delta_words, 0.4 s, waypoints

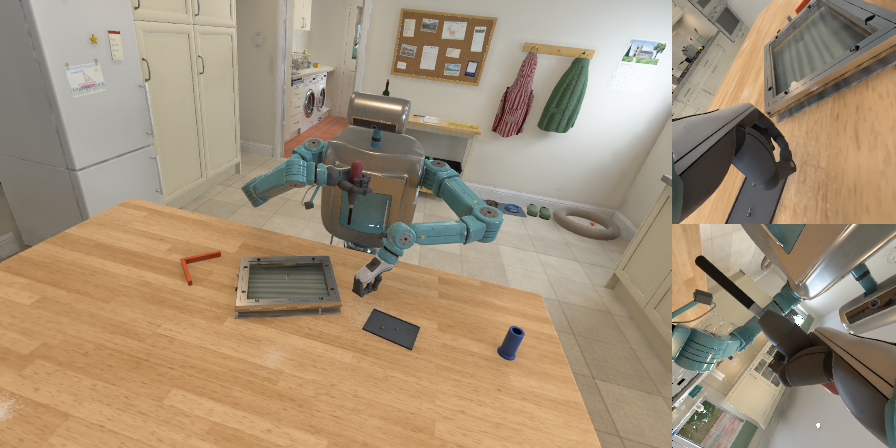R 143 377 916, 83 0 -55, 55 -5 83, 0, tips 35 63 103, 19 35 70, 6 35 69. L 166 704 833, 10 99 3, 86 -10 50, 0, tips 18 -39 106, 19 -52 108, 7 -44 70. Base. Camera 1501, 5 48 87, 99 -10 0

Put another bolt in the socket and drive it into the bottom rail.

R right 20 up 32 near 8 cw 1t499503499i501511485m500510489 L left 11 up 1 away 27 tipnear 2 cw 17 tipleft 2t500499500i500501499m500500499
